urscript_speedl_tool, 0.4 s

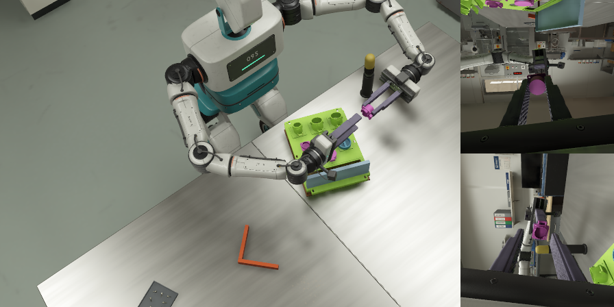R 201 1437 963, 75 5 66, -12 99 6, 49. L 257 1448 1023, -77 0 -64, 63 14 -76, 28. Base. Camera 1663, -12 85 52, 99 14 0

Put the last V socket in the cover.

speedl(in_tool([0.000, 0.000, 0.000, 0.00, 0.00, 0.00]), a=5) # right
rq_move(157) # right
speedl(in_tool([-0.014, 0.006, 0.026, 0.02, -0.11, 0.05]), a=5) # left
rq_move(223) # left
set_base([0.000, 0.000, 0.000])
